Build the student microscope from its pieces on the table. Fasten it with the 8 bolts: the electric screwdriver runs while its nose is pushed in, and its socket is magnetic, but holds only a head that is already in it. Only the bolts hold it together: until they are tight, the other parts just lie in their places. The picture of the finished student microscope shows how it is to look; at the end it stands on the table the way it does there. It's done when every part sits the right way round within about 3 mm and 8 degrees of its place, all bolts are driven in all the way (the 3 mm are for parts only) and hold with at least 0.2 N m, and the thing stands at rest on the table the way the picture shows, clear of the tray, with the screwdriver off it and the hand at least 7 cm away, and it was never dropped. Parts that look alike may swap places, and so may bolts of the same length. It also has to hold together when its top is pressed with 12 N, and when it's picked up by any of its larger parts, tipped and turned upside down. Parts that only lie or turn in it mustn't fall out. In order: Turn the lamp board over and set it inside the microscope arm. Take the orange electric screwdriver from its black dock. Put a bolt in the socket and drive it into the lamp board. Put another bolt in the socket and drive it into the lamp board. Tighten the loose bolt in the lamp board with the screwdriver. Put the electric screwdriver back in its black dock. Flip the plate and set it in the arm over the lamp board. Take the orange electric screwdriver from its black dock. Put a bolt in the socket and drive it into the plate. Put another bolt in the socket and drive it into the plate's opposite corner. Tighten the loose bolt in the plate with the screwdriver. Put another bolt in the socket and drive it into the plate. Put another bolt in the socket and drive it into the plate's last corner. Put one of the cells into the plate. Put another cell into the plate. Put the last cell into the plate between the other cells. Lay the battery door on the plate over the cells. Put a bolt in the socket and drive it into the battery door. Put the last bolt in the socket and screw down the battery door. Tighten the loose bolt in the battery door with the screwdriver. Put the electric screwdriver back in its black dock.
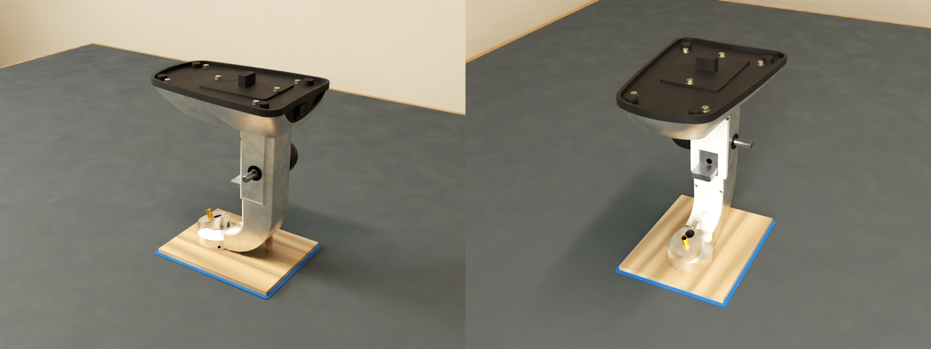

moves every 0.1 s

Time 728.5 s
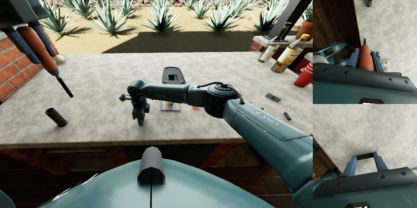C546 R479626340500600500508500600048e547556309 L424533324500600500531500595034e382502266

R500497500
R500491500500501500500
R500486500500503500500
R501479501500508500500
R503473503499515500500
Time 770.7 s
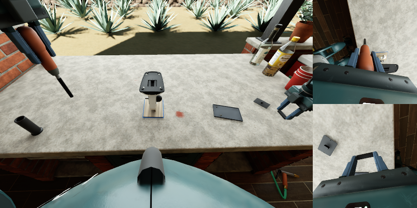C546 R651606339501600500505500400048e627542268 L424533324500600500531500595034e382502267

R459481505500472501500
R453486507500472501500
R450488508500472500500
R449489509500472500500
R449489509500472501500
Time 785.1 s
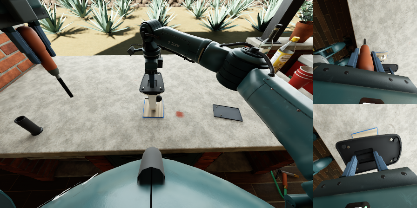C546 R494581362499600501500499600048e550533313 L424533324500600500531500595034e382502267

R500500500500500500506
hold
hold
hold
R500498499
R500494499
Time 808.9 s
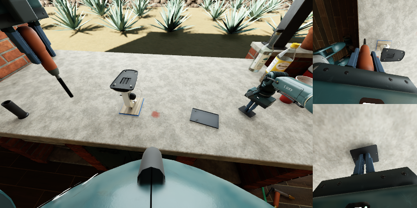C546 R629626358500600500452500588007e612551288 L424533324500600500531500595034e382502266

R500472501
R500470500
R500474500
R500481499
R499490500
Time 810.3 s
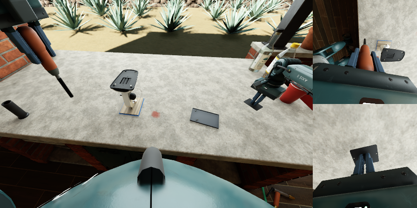C546 R629611358499600500452500588007e616545285 L424533324500600500531500595034e382502266

B502513500
B503521501
B504527501
B504531501
B505534500
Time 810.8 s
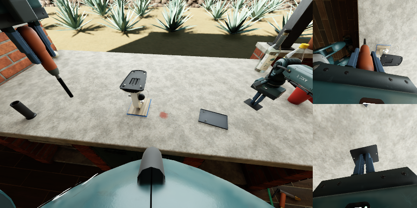C546 R629611358500600500452500588007e616545285 L424533324500600500531500595034e382502266

B505535500
B505535501
B504533501
B504530501
R501500500 B504525500
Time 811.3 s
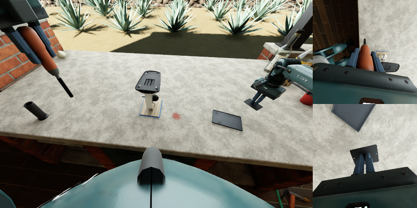C546 R629611358500600500452500588007e617545285 L424533324500600500531500595034e383502266

B503519500
B502512500
hold
hold
hold
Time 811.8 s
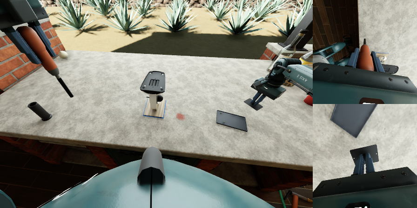C546 R629611358500600500452500588007e615545285 L424533324500600500531500595034e381502266

hold
hold
hold
hold
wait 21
R498498500
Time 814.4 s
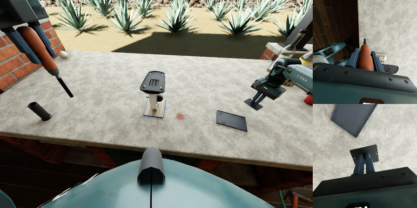C546 R629611358500600500452500588007e616545285 L424533324500600500531500595034e382502266

R495494500500501500500
R490488500500502500500
R485482500500503500500
R479475501500504500500
R473469502500505500500
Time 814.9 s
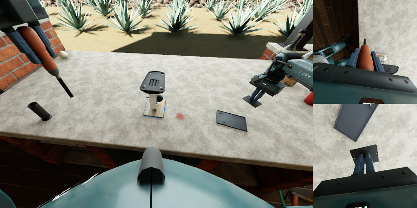C546 R623604358500600500455500589007e617543284 L424533324500600500531500595034e382502266

R469466502500506500500
R468465501500506501500
R467464501499506501500
R466463501499506501500
R464463502500506500500
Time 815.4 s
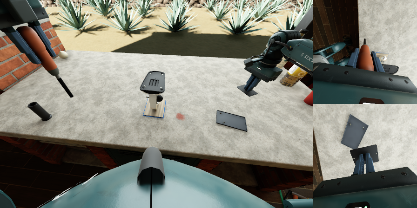C546 R606585359499600500465500594007e617537285 L424533324500600500531500595034e382502266

R465464502500506500500
R464467502500506500500
R462471501499506500500
R458479502499506500500
R455485503500505500500
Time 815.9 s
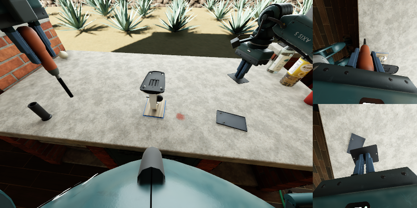C546 R587569360500600500476500597007e611532291 L424533324500600500531500595034e382502267

R453492503500505501500
R451497502500506501500
R450499502500506500500
R451499502500506500500
R450498502500506500500
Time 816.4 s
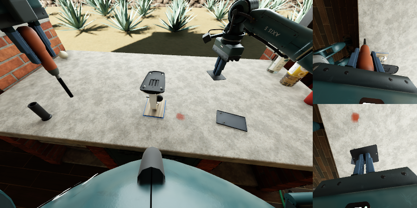C546 R561567361500600500486500599007e601531300 L424533324500600500531500595034e382502266

R449500502500506500500
R448501503500506500500
R449501503501506501500
R449500503501506501500
R450499502500506500500
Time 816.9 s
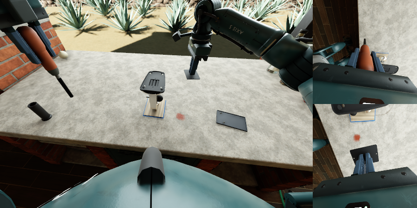C546 R535567362500600500497500600007e584530308 L424533324500600500531500595034e382502266

R450499502500506500500
R450499502500506500500
R451501503500506500500
R452503503501505500500
R457505502501505501500
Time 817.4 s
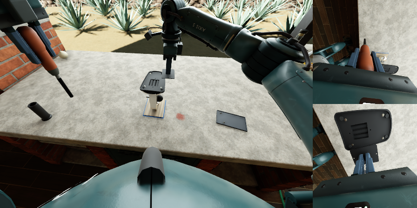C546 R511567363500600500507500600007e562528313 L424533324500600500531500595034e382502266

R464506501501505501500
R474508501500504500500
R482510501500503500500
R490510501
R496508500
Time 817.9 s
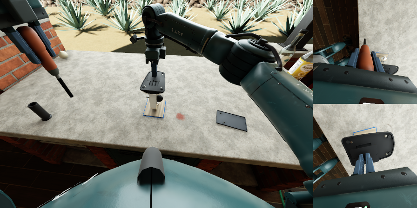C546 R496572363500600500514500599007e550529313 L424533324500600500531500595034e382502266

R499505500
hold
R500500500
hold
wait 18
R500502500
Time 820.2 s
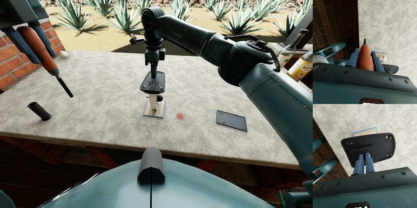C546 R496573363500600500514500599007e550530313 L424533324500600500531500595034e382502266

R500504500
R500506500
R500506500
R500506500
R500506500
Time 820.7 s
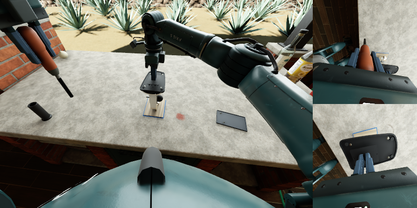C546 R495576363500600500514500599007e550531313 L424533324500600500531500595034e382502266

R500506500
R500506500
R500505500
R500504500
R500503500
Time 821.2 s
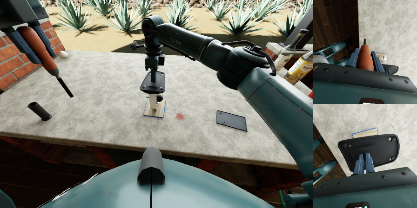C546 R495579363500600500514500599007e550533313 L424533324500600500531500595034e382502266

R500502500
R500502500
R500502500
R500502500
R500502500
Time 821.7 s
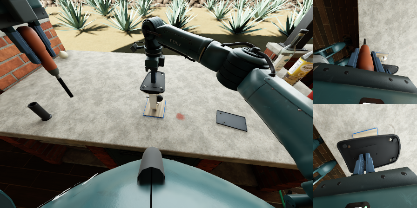C546 R495580364500600500514500599007e550534313 L424533324500600500531500595034e382502266

R500502500
R500500500
hold
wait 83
R500500500500500500514
R500500500500500500513
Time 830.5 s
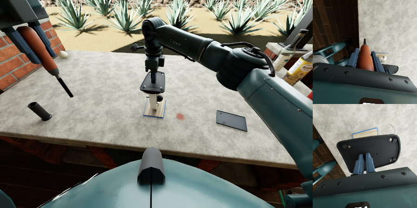C546 R495580364500600500514500599008e550534313 L424533324500600500531500595034e382502267

hold
hold
R500499500
R500497499
R500493499
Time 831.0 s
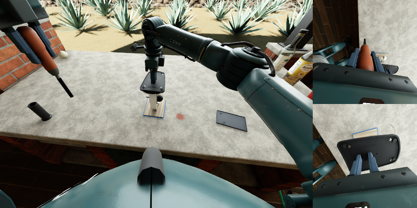C546 R495579363500600500514500599020e550533313 L424533324500600500531500595034e382502266

R501488500
R501481500
R502475500501498499500
R508472499502496499500
R516473499502494498500
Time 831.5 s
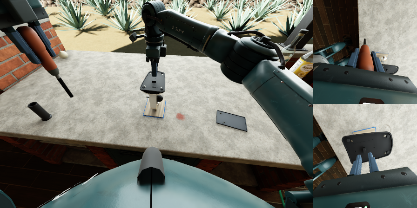C546 R498568363501600502510498599020e551528313 L424533324500600500531500595034e382502267

R527478498502492498489
R534484497502491498500
R542491496503490497500
R549496495503490497500
R552500495503490497500
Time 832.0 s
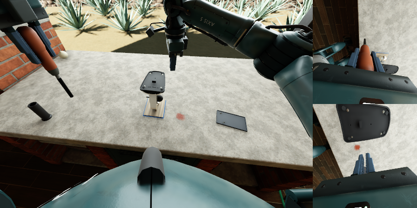C546 R516562362504600507495493600008e570525312 L424533324500600500531500595034e382502266

R553501495502490497500e548499488
R552501494502490496500e545494484
R553501494502490496500
R552501495502490496500
R552499497502490496500
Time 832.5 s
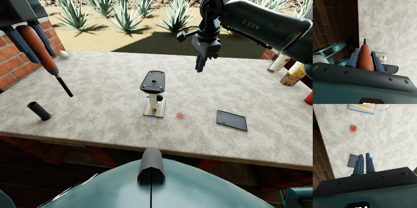C546 R546562359509599514474489596008e593524304 L424533324500600500531500595034e382502266

R551501496502490496500
R551501495502490496500
R551501494502490495500
R552500495502490495500
R551500496502490496500
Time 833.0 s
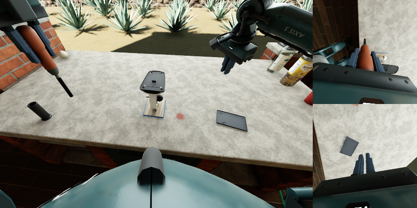C546 R573562357513597520456488589008e610526292 L424533324500600500531500595034e382502267

R550502496502490496500
R543509496502491495500
R535516496502491494500
R525525497502490494500
R516534499502490495500
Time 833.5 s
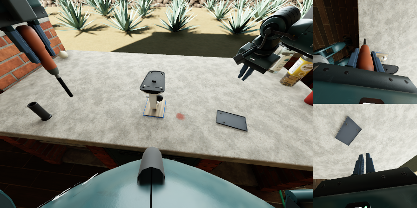C546 R591570355518595526440489579008e621529280 L424533324500600500531500595034e382502267

R509542501501491495500
R504548500501491495500
R502550501502490495500
R501550502502490494500
R501551502501491494500
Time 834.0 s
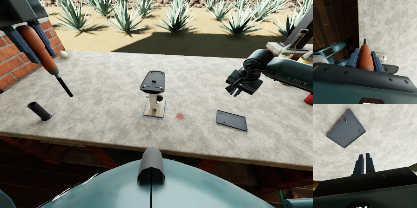C546 R593593356521593531428493569008e623537277 L424533324500600500531500595034e382502267

R499551501501491494500
R500548501501492495500
R500544501501493496500
R500538500501494497500
R499530500501496498500
